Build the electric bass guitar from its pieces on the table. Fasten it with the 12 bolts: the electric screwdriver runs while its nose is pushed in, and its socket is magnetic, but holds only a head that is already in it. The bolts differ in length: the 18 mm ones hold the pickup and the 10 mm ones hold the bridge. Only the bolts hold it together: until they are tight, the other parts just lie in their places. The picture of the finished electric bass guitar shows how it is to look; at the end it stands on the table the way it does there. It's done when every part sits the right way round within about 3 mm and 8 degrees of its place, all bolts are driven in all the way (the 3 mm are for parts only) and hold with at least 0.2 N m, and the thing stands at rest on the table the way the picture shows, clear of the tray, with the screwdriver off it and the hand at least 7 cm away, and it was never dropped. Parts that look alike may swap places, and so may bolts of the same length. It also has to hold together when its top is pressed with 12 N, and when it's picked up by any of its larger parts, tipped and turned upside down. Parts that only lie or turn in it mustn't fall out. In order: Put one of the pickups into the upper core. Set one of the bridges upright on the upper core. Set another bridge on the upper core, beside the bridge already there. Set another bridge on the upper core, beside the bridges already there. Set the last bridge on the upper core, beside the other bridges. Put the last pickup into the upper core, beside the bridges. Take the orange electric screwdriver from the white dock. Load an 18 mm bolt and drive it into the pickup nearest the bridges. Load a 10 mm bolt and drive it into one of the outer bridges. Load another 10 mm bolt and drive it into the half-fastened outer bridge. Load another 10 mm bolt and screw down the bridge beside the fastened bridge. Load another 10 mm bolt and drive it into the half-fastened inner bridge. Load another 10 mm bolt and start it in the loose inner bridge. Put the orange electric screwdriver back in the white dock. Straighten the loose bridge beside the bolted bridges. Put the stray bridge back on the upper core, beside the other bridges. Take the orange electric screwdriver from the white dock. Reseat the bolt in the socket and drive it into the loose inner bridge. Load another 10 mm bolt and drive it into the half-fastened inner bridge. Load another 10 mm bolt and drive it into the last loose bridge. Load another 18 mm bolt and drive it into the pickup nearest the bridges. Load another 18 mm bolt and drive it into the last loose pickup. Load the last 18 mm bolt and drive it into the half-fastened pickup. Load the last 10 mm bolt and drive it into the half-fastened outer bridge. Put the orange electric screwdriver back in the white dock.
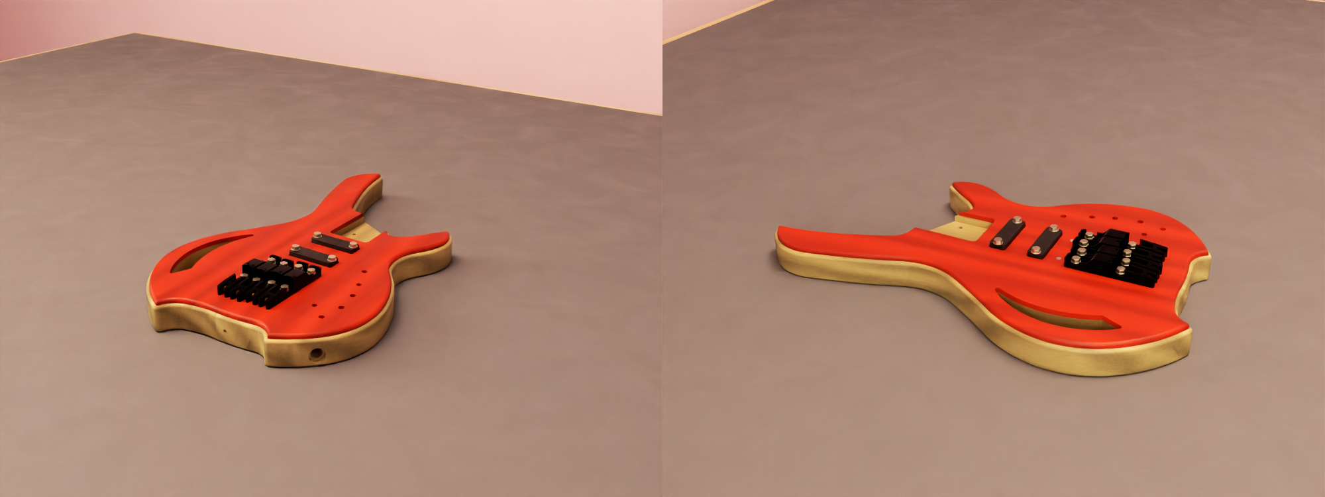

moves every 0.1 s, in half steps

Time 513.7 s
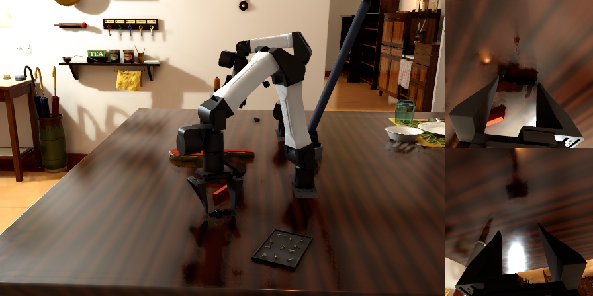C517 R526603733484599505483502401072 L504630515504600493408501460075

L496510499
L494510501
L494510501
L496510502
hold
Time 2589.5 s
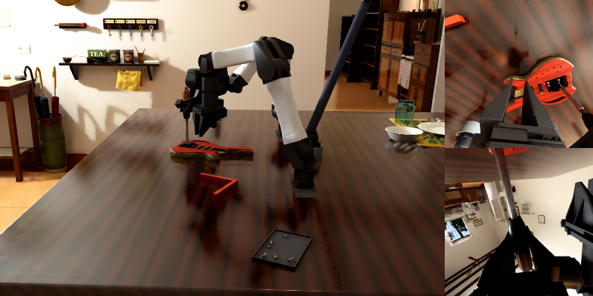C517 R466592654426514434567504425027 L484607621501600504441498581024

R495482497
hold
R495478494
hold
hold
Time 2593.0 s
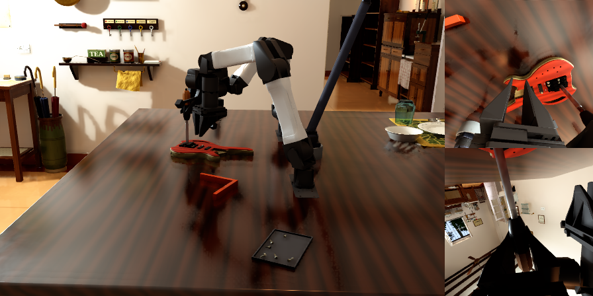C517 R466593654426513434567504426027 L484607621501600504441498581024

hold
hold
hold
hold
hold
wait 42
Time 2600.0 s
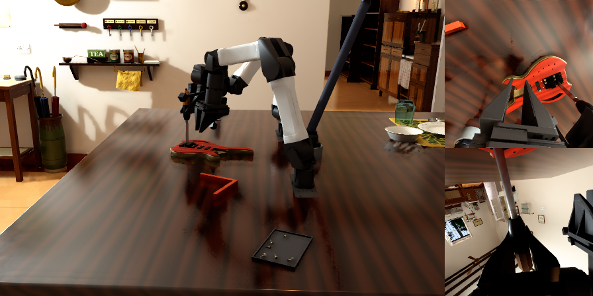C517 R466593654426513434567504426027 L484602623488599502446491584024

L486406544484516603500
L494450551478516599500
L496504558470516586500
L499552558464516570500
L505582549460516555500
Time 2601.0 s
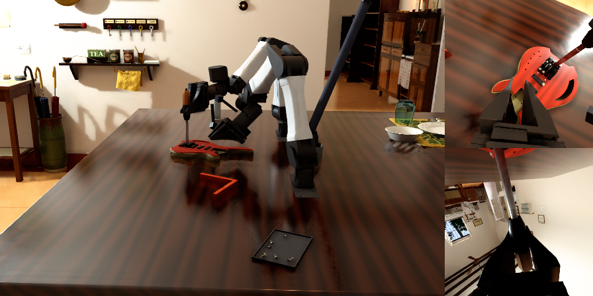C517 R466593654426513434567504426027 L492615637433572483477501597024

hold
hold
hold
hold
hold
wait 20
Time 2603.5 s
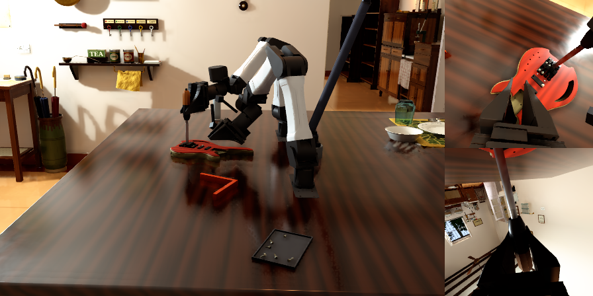C517 R466593654426513434567504426027 L492615637432571483477501597024

hold
hold
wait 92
R494476498
R494478498
hold
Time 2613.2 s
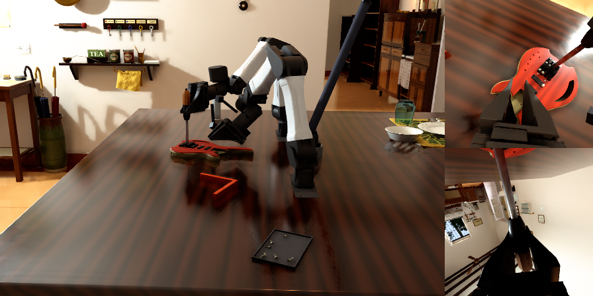C517 R466593654426513434567504426027 L492615637432571483477501597024

R495480497
hold
R494480498
hold
hold
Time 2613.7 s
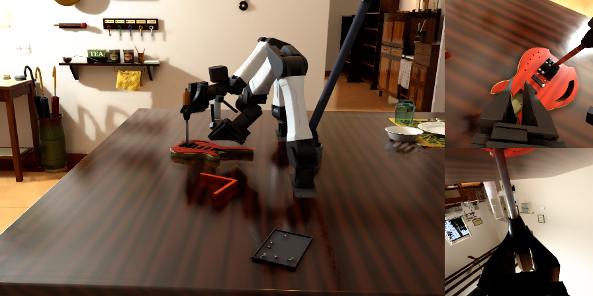C517 R466593654426512434567504426027 L492615637432571483477501597024

R495480497
hold
hold
hold
hold
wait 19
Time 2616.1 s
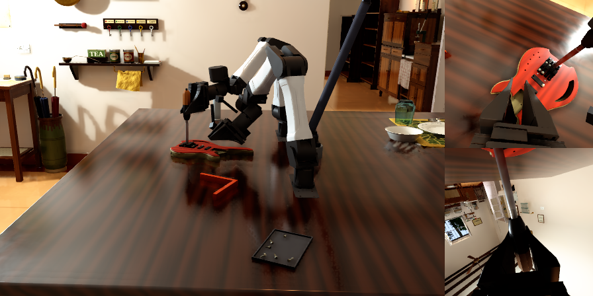C517 R466593654426512434567504426027 L492615637432571483477501597024

hold
hold
hold
hold
hold
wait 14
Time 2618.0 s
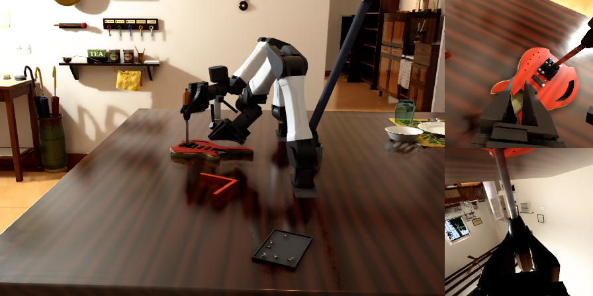C517 R466593654426512434567504426027 L492615637432571483477501597024

hold
hold
hold
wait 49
L499496497501500498500
L501486491506498492500
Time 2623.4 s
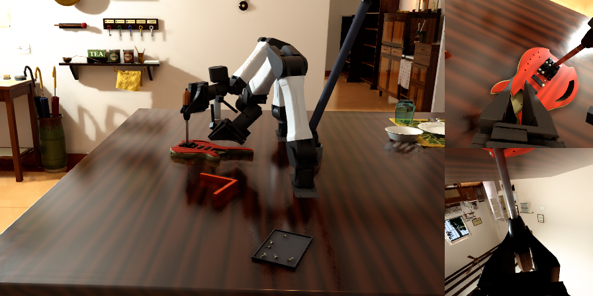C517 R466593654426512434567504426027 L492615637432571482476501597024

L504470483513494482500
L504448476523490470500
L506430467532488457500
L512422455539484444500
L516434445539482430500
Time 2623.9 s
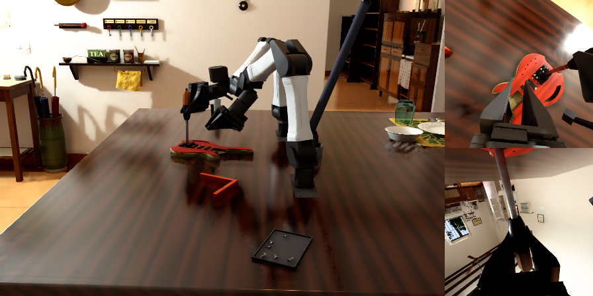C517 R466593654426512434567504426027 L489602633441580491470489595024

L520468443535480415500
L519510445529478406500
L516554453521476403500
L512580462514476410500
L507578473507482430500
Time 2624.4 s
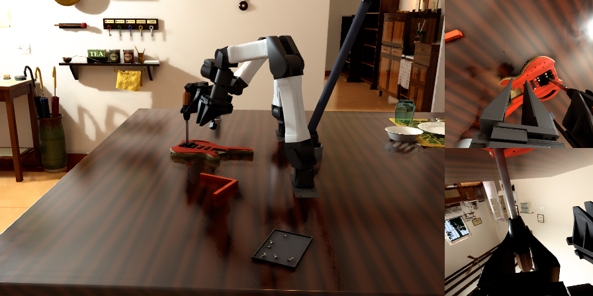C517 R466593654426512434567504426027 L484600624481598502448489585024

L505558482504488452500
L508534491503494471500
hold
hold
L507504500
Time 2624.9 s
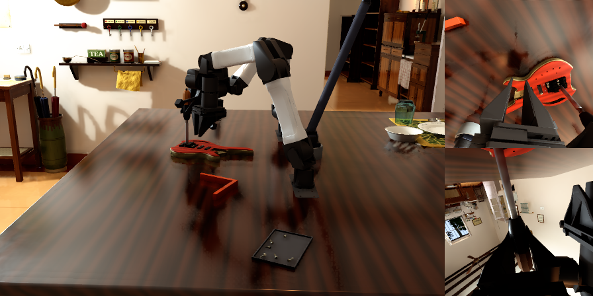C517 R466593654426512434567504426027 L483607621501600503441498581024

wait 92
R496480499
hold
R498480499
hold
R499480497
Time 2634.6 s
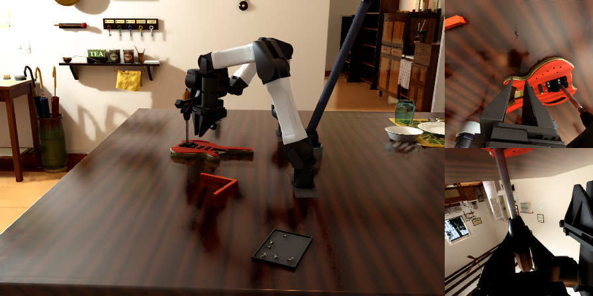C517 R466593654426512434567504426027 L484608621501600503441498581024

hold
hold
hold
hold
hold
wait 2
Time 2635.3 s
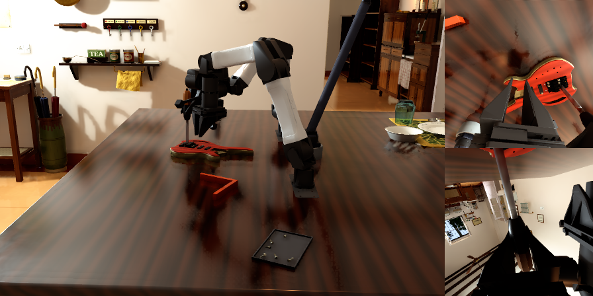C517 R466593654426512433567504426027 L484608621501600503441498581024

hold
hold
hold
hold
hold
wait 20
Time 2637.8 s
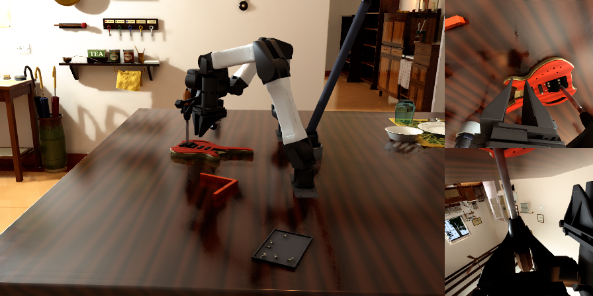C517 R466593654426512433567504426027 L484608621501600503441498581024

hold
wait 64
R496482499
R497490501498500506500
R499502502499500502500
R502520504502500497500
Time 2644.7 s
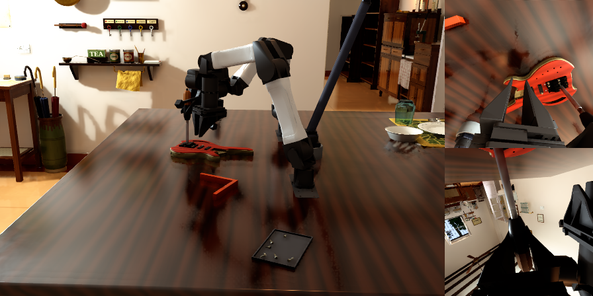C517 R466593654426512434567504426027 L484608621501600503442498581024

R505538506504500491500
R512556508507500483500
R518570510510500478500
R520576509511502474500
R522582510512502472500
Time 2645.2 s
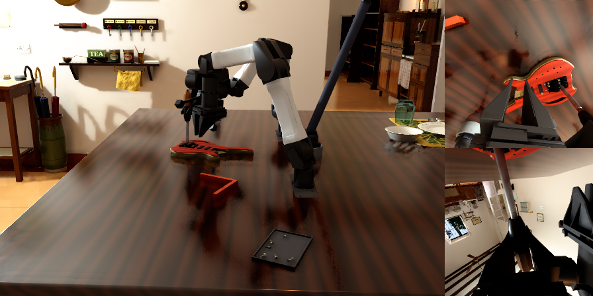C517 R467595654426512433567504426027 L484608621501600503442498581024

R521580512513502470500
R518578513
R518576510
R518572510
R516562509514502476500
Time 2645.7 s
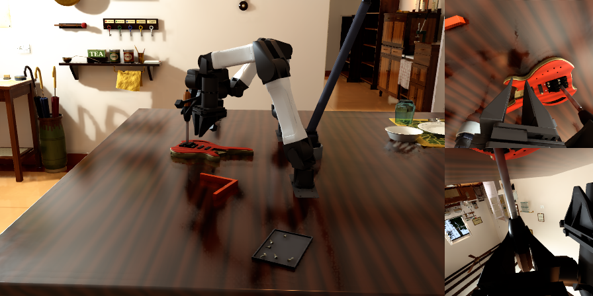C517 R467596654426512434567503426027 L484608621501600503442498581024

R512550508511500481500
R507524505508500488500
R502500501504500498500
R498484499501500503500
R497478498499500504500
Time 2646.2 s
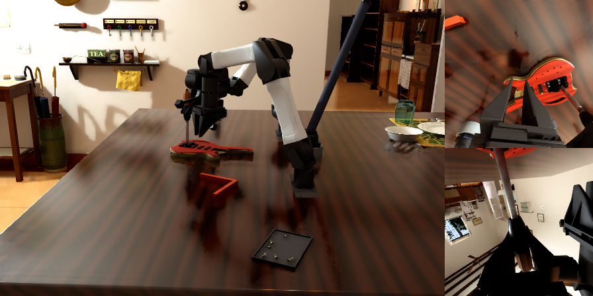C517 R466594654426512433567504426027 L484608621501600503442498581024

R494480498498500506500
R496480499
R496482499
hold
hold
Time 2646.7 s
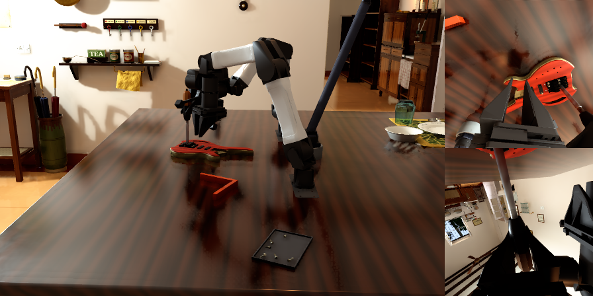C517 R466594654426512433567504426027 L484608621501600503442498581024

hold
hold
hold
hold
hold
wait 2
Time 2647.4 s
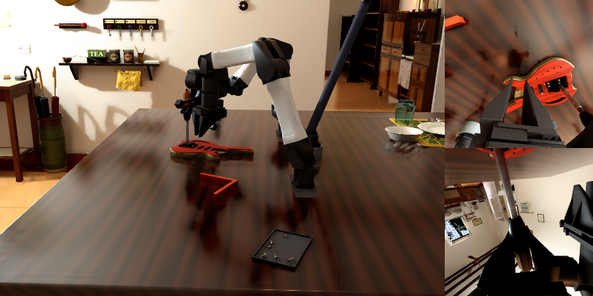C517 R466594654426512433567504426027 L484608621501600503442498581024

hold
hold
hold
hold
hold
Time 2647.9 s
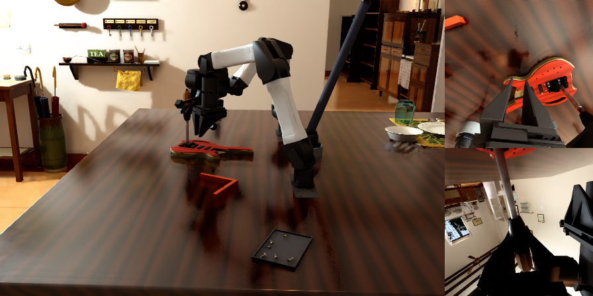C517 R466594654426512433567504426027 L484608621501600503442498581024

hold
hold
hold
hold
hold
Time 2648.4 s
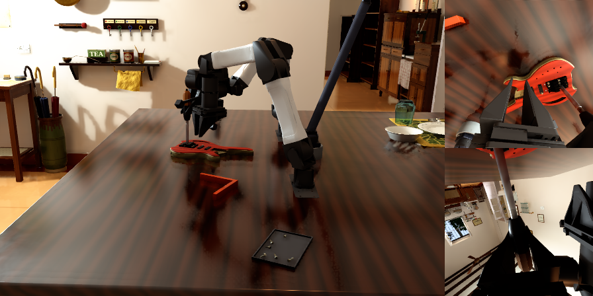C517 R466594654426512433567504426027 L484608621501600503442498581024

hold
hold
hold
hold
hold
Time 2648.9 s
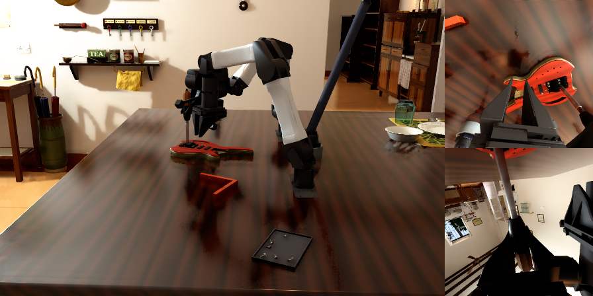C517 R466594654426512433567504426027 L484608621501600503442498581024

hold
hold
hold
hold
hold
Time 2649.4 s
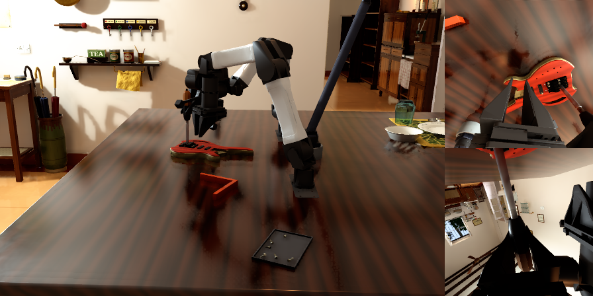C517 R466594654426512433567504426027 L484608621501600503442498581024

hold
hold
hold
hold
hold
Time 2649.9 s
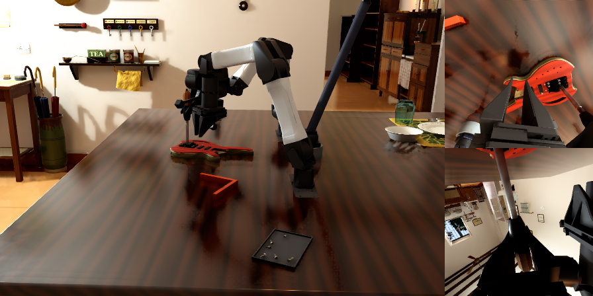C517 R466594654426512433567504426027 L484608621501600503442498581024

hold
hold
hold
hold
hold
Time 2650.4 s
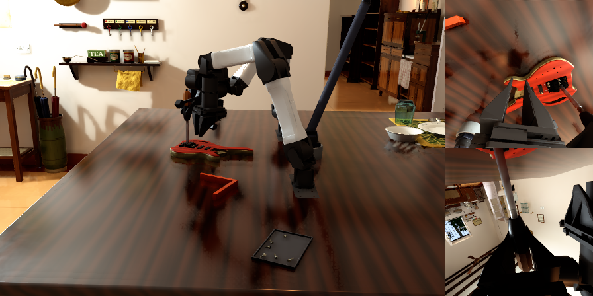C517 R466594654426512433567504426027 L484608621501600503442498581024

hold
hold
hold
hold
hold
